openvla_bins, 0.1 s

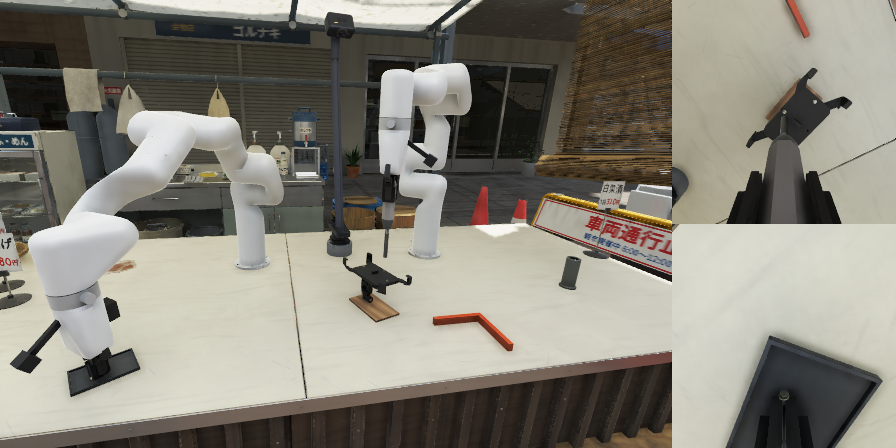R -468 276 656, 1 94 34, -89 -15 43, 2. L 138 -84 851, -2 96 29, -33 27 -90, 30. Camera 491, 2 -96 -29

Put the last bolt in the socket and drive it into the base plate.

128 126 127 128 128 128 0 129 128 128 127 131 131 0
